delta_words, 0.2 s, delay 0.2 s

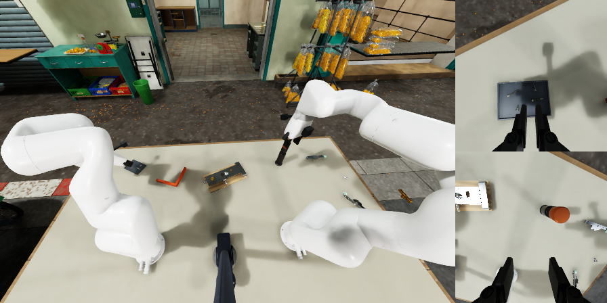R 306 516 506, 0 100 0, 90 0 44, 52. L -593 725 535, 26 90 34, 88 -7 -48, 13. Camera 805, 0 76 65, 100 0 0

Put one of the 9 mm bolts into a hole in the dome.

R right 0 L left 19 down 5 away 2 tipaway 23 cw 5 tipright 12
